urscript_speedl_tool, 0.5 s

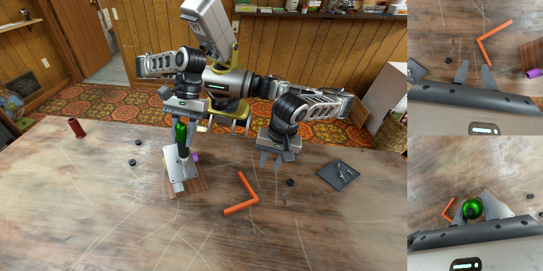R -63 366 375, -14 90 -41, -94 0 34, 31. L 200 463 365, 0 100 0, -94 0 35, 30. Base. Camera 635, 0 68 73, 100 1 0

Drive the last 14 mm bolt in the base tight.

speedl(in_tool([-0.001, 0.001, 0.003, 0.00, 0.00, 0.00]), a=5) # right
rq_move(254) # right
speedl(in_tool([0.000, 0.000, 0.000, 0.00, 0.00, 0.00]), a=5) # left
rq_move(184) # left
set_base([0.000, 0.000, 0.000])
